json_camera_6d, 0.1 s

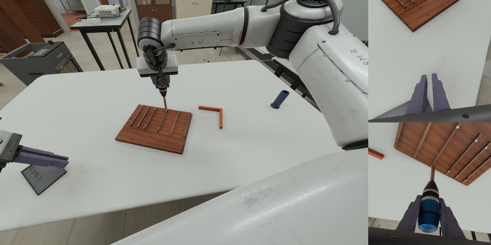R -98 -170 551, -8 13 99, -99 12 -9, 37. L -430 140 435, 46 46 76, 63 43 -65, 12. Base. Head -20 50. Camera 492, 0 -64 -77
{"right": {"position": [-0.098, -0.170, 0.551], "rotation": [0.130, 0.984, -0.120, -0.989, 0.119, -0.092], "gripper": 0.037}, "left": {"position": [-0.430, 0.140, 0.435], "rotation": [0.622, -0.777, 0.097, 0.634, 0.426, -0.645], "gripper": 0.012}, "base": [0.000, 0.000, 0.000], "head": [-0.348, 0.874]}

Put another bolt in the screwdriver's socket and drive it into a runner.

{"right": {"position": [-0.098, -0.171, 0.549], "rotation": [0.130, 0.984, -0.120, -0.989, 0.119, -0.092], "gripper": 0.027}, "left": {"position": [-0.464, 0.153, 0.429], "rotation": [0.627, -0.742, 0.238, 0.704, 0.408, -0.581], "gripper": 0.012}, "base": [0.000, 0.000, 0.000], "head": [-0.348, 0.874]}
